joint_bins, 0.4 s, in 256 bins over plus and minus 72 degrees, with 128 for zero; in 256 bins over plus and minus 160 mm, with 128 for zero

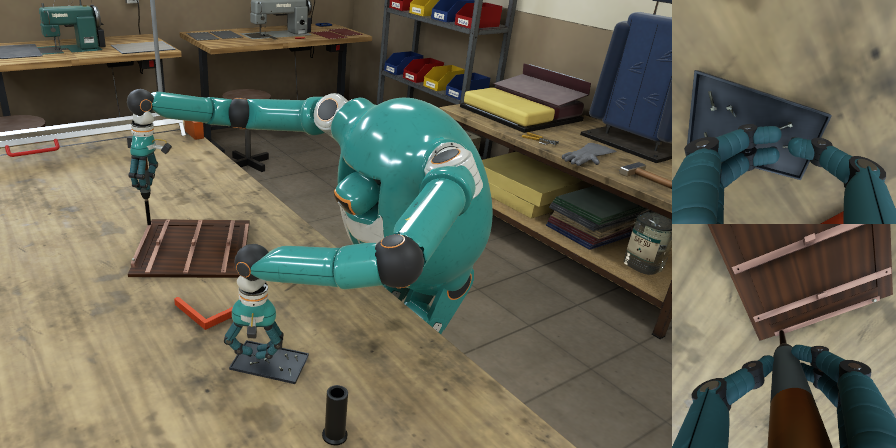R joints 57 74 -17 74 75 -102 -39, 521 -510 154, 5 2 -100, 71 70 5, 18, tips 0 -18 143, 12 16 144, -12 20 145. L joints 89 54 -79 94 -98 76 28, 511 170 21, 0 0 -100, 85 -53 0, 7, tips 0 13 129, 12 -11 130, -12 -12 130. Torso joints 434. Base. Camera 950 1110 890, -49 -73 -47, -84 54 5

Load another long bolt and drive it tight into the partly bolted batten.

128 128 128 128 128 128 128 7 128 128 128 128 128 128 128 128 128 127 127 128 126 127 127 127 13 128 128 128 128 128 128 128 128 128 128 128 128 128
